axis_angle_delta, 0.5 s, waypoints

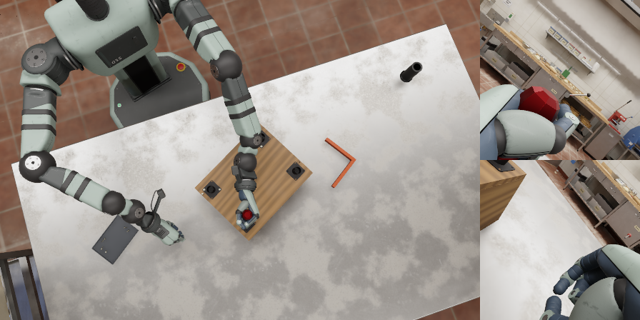R 670 -177 123, 10 18 -98, 98 14 12, 0, tips 15 31 90, 15 48 92, 5 36 62, -8 34 55. L 765 -11 293, 34 -94 9, -94 -35 -7, 0, tips 31 -55 86, 16 -29 61, 4 -28 60, -8 -25 56. Base. Camera 752 14 1418, -13 8 -99, 55 83 0

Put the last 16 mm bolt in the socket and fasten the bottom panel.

right position: -4.2 -10.7 -3.3; rotation: 0.72 0.69 0.13 8.7; thumb: 0.0 0.0 0.0; index: 0.0 -0.1 0.0; middle: 0.0 0.0 0.0; ring: 0.0 0.1 -0.1
left position: 0.0 0.0 -0.8; rotation: -0.70 0.57 -0.43 0.4; thumb: -0.2 -0.5 -0.3; index: 0.2 -0.8 -1.5; middle: 0.1 -1.0 -1.1; ring: -0.1 -1.0 -1.2
base: 0.0 0.0 0.0
